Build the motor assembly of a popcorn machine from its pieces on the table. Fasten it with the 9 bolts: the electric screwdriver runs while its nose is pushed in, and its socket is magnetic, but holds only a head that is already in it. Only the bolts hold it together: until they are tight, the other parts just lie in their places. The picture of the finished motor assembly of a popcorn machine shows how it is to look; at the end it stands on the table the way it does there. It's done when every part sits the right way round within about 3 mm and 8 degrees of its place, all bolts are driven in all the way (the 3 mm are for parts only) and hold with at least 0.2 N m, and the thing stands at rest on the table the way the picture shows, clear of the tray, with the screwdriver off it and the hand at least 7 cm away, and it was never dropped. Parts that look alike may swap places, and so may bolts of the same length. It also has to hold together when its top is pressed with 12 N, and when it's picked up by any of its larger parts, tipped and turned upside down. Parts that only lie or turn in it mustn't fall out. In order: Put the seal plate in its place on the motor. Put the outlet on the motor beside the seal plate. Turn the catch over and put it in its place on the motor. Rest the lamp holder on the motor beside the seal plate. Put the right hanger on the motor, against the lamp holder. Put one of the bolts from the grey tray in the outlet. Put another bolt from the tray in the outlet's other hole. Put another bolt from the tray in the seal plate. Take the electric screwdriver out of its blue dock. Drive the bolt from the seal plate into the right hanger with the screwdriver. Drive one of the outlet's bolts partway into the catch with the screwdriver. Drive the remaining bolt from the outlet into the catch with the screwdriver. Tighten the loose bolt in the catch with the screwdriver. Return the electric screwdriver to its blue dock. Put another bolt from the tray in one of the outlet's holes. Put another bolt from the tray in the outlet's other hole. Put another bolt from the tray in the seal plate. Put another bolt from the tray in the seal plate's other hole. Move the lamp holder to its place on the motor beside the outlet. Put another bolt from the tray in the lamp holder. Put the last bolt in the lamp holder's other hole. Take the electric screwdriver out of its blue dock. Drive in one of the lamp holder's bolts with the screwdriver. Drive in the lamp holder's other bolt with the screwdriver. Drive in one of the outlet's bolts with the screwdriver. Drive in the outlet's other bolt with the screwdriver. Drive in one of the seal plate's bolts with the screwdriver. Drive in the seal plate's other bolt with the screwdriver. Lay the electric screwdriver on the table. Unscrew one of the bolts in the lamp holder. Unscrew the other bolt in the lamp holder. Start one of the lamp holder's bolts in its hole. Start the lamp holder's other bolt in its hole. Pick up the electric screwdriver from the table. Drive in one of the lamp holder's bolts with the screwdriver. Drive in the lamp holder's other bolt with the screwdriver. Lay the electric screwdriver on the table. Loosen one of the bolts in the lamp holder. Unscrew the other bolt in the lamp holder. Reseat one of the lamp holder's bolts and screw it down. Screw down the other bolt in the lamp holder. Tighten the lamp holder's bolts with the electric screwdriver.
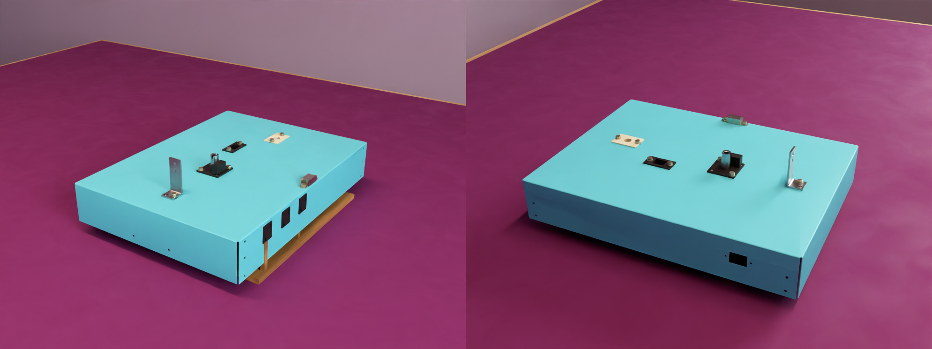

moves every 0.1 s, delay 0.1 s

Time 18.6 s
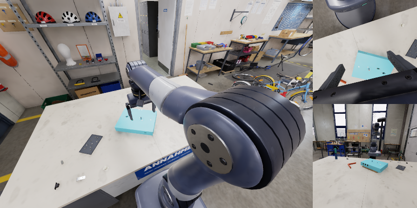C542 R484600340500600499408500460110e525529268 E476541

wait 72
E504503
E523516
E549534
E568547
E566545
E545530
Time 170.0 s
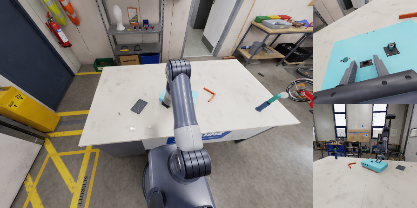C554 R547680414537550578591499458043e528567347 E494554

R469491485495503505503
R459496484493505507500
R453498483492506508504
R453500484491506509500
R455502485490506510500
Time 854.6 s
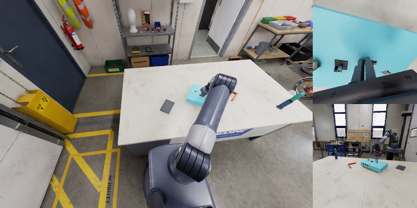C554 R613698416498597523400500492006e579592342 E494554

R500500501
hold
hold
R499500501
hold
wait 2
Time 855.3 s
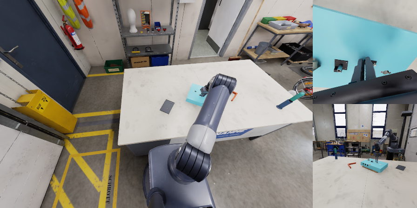C554 R614695416498598522400500491006e580590342 E494554

hold
hold
hold
hold
hold
hold
hold
hold
hold
hold
hold
hold
hold
hold
hold
hold
R500499500
hold
R499499499
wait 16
R500500499
hold
R500500499
hold
hold
hold
hold
hold
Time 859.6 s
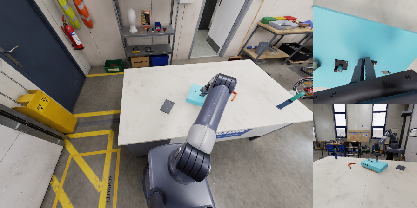C554 R613698416498597522400500492006e579592342 E494554

hold
hold
hold
hold
hold
hold
hold
hold
R500500499500500500511
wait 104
R498493498
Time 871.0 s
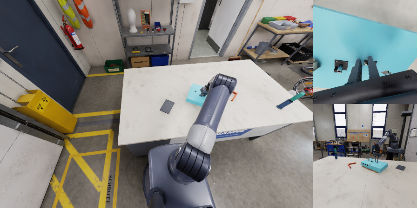C554 R613698416498597522400499492017e579592342 E494554

R495485496
R484483493499498499500
R470487490497496499504
R458491489496494498500
R452493489495493497500
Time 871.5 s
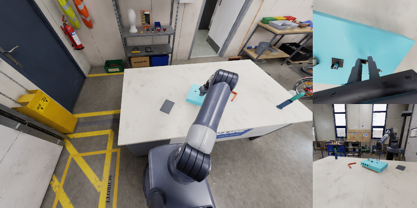C554 R606692414498598520401500489017e575584341 E494554

R450494489495492497500
R452496488495492498500
R452497488494492498500
R452497489494492497500
R451497488494491497500
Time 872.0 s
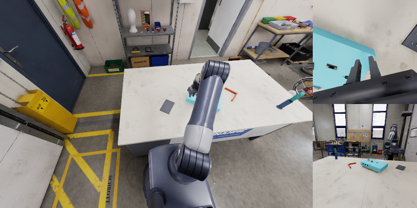C554 R580690408501599511403504474021e560574342 E494554

R450499487494491497500
R450499487494491497500
R450500487494490497500
R452501487494490497500
R454502487494491497500
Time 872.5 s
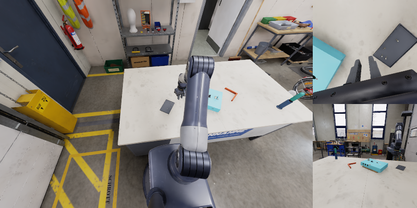C554 R550690401507600499411506455021e539569343 E494554

R454503487494491497500
R451503486494491497500
R451502486494491497500
R452503486494491497500
R453504487494491498500
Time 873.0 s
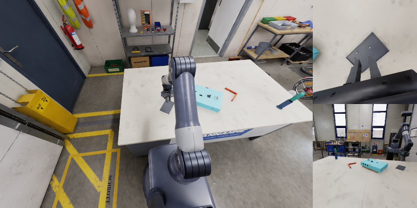C554 R523691394515598490420506440021e522571343 E494554

R455503489494491498500
R454503490494492497500
R452505489494492497500
R455508489495493498500
R459510488496493499500
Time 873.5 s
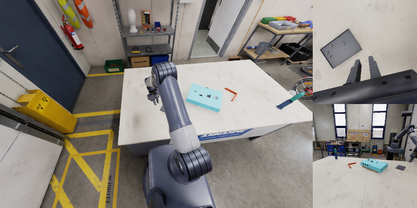C554 R500693389522596482430503428021e508577343 E494554

R466512489497495499500
R472512492498496499500
R479512495498497499500
R485510497498498500500
R491507498499498500500
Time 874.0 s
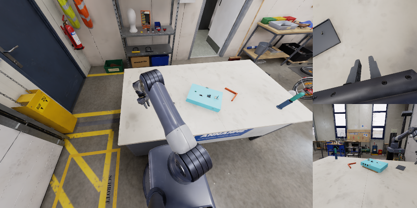C554 R482700384527594479438500422021e495587342 E494554

hold
hold
hold
hold
hold
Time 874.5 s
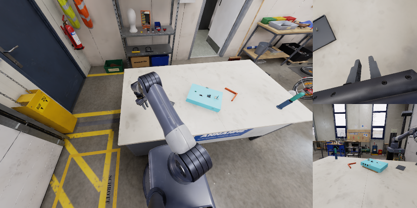C554 R479702384527594478439499421021e494589342 E494554

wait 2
B500497500
B500486500
R502499499 B499472501
B499459501
B499450501
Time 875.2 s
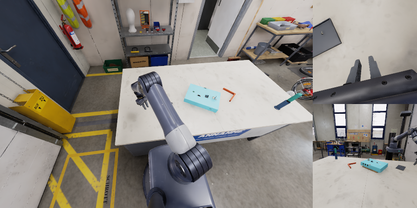C554 R486697383527594478439500421021e501585341 E494554

B499445501
B499441501
B499444501
B499450501
B499460501
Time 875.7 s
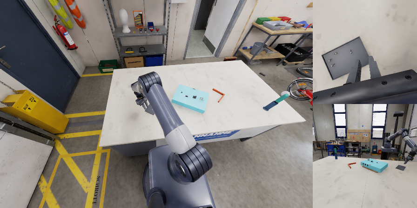C554 R480696384527594479440499420021e495583342 E494554

B499472500
B499487500
hold
hold
hold
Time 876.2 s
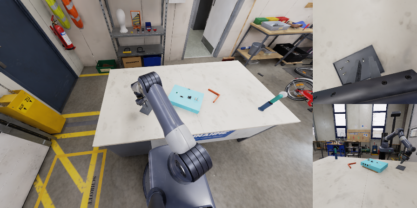C554 R475696385527594479440499420021e490583344 E494554

hold
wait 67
R502500500
R504505502
R505511504
R504513503
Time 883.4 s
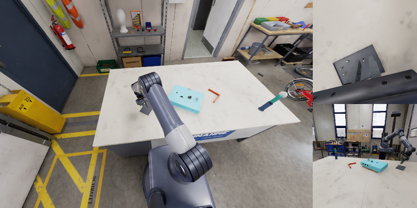C554 R479699384527594478439499421021e493587343 E494554

R503512500
R502506499
hold
hold
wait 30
R501500499500500500494
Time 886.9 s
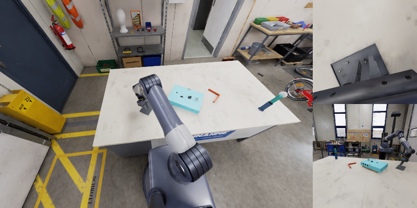C554 R479704385527594478439499421021e492590343 E494554

R502502499
R502503499500500500494
R502503500500500500496
R502503500
R502504499
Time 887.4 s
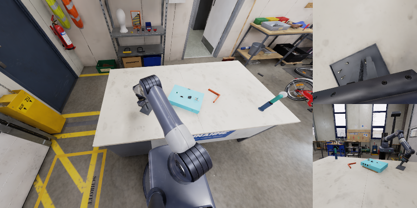C554 R480706385527594478439499421011e492591344 E494554

R502504498
R502503498
R501503499
R500503499
R500503499
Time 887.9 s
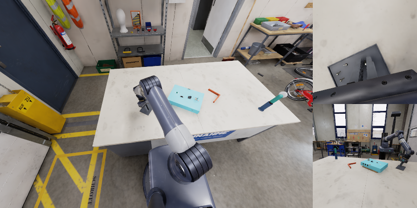C554 R480708384527594478439499421011e492592344 E494554

R501502499
R501501500
R501501500
R501501499
hold
R501499499
hold
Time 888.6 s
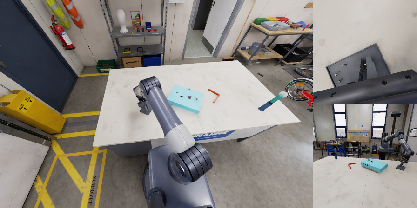C554 R480709384527594478439499421011e492594344 E494554

hold
hold
hold
hold
hold
hold
R501500500
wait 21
R501500499501500501497
hold
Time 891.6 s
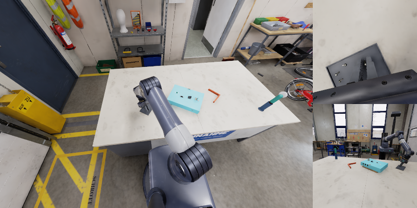C554 R480709385527594479439500421008e492593344 E494554

R501500499500500500497
hold
hold
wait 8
R500498498500504500500
R500494498500511500500
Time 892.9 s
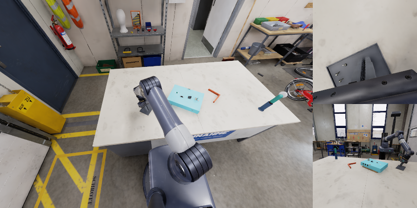C554 R478707387527594479440500420006e490592347 E494554

R500492498500518500500
R500495498500523501500
R500498497500526501500
R500499498500527500500
R500499499500528500500
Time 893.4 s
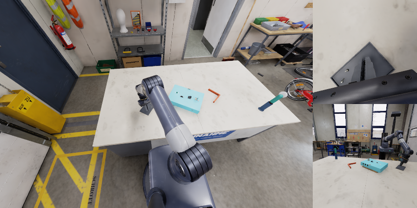C554 R480707384518594471415499447006e496593346 E494554

R499499499500527500500
R499499499500527500500
R499499499500528501500
R499499498500528501500
R499499499500527500500
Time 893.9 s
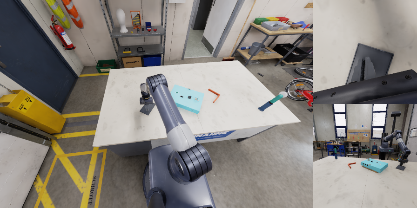C554 R479707383499594465400500502006e502591348 E494554

R499499499500526500500
R499499500500527500500
R499499500500527500500
R499499500500527501500
R500499501500527501500
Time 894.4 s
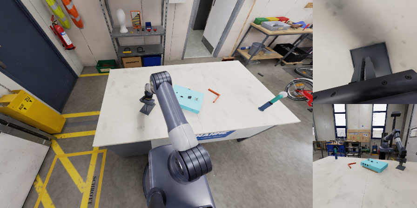C554 R475705385484594469412501547006e503587351 E494554

R500499501500527500500
R499499500500527500500
R499498501501526500500
R500499502501527500500
R500499501500527500500
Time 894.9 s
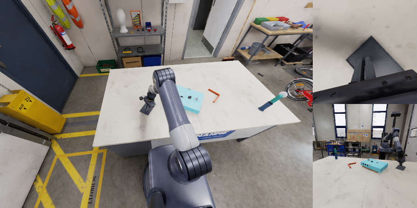C554 R474705386470594483451500587006e507580350 E494554

R500499501500527500500
R501499501500527500500
R502500501500524500500
R502503501501519500500
R501504500501512500500
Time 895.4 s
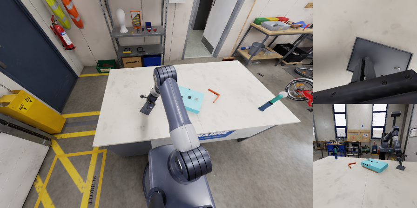C554 R474705387466594498495501600006e507577348 E494554

R500502499500506500500
hold
hold
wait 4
R501500500
R501501501
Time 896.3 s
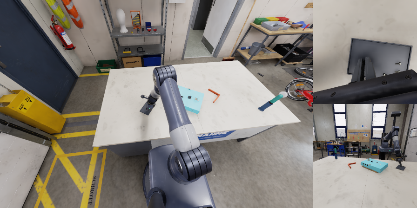C554 R474707387466594502507500600006e507577348 E494554

R501502501
hold
R501499499
hold
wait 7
R500499500500500500506
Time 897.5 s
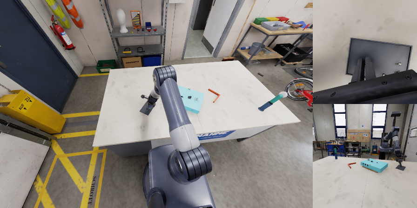C554 R474707388466594502507500600006e507578349 E494554

hold
hold
hold
R501499499
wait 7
R501498499500500501504
R502492499500500503500
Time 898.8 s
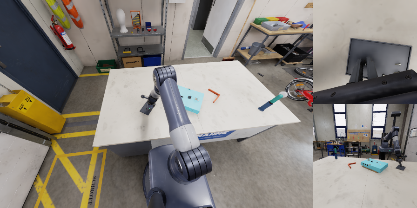C554 R474707388466594502507501600012e507578349 E494554

R504486499501500506503
R504487499501500511500
R503490499501500516503
R504492500501500520500
R505492500501500522500
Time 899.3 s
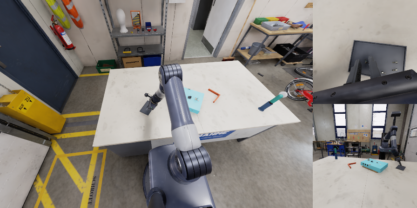C554 R476701388444583503507501600021e516576350 E494554

R506492500502500524500
R506494500502500525500
R506496500502500526500
R505499500502500524500
R502505499501500515500
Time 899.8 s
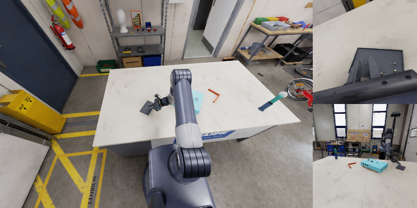C554 R478699389413550506507500600021e530590357 E494554

R497509498
R497507498
hold
hold
hold
hold
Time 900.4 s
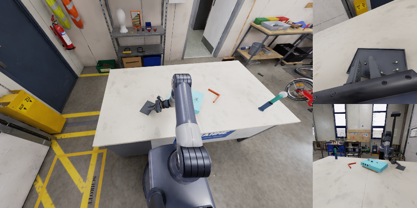C554 R478702388411546506507500600021e531595358 E494554

hold
R500499499
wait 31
R500500499500500500494
R499500499
R498501498
R497501498500500500496
R497502498
R497502498
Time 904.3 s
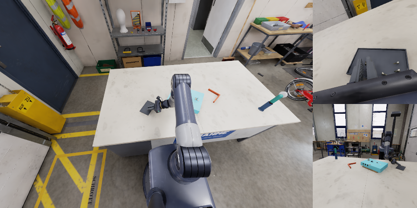C554 R476702388411546506507501600011e530595358 E494554

R497502498500501500500
R498503498
R499504498
R500504499
R500503500
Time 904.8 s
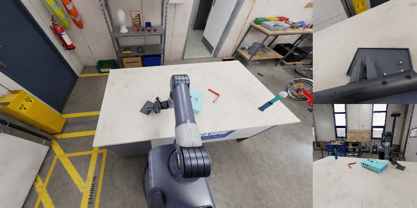C554 R475704388411546506508501600011e529597358 E494554

hold
R500500500
R500501500
hold
R500501499
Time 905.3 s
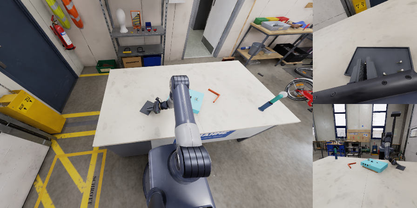C554 R475706388411546507508501600011e529598359 E494554

hold
R501499499
hold
hold
R500499499
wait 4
R500500498
hold
hold
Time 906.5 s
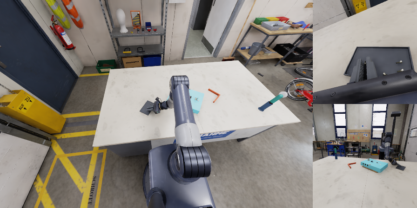C554 R475706388411546507508501600011e528598359 E494554

hold
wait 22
R500500499500500500497
R500500499500500500497
R501500499500500500497
R501500499500500500497
